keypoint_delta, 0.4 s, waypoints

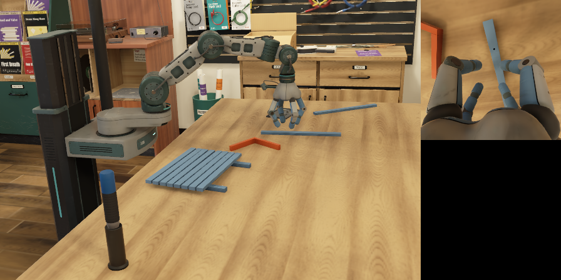R 269 582 1877, 0 100 0, 96 0 29, 58, tips 0 -38 158, 38 0 157, 0 39 158, -39 0 158. Base. Camera 1400, -2 32 95, 100 5 0

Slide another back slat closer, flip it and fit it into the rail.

R500504500500500501500499500t500500500i500500500m500500500r500500500 B500500500
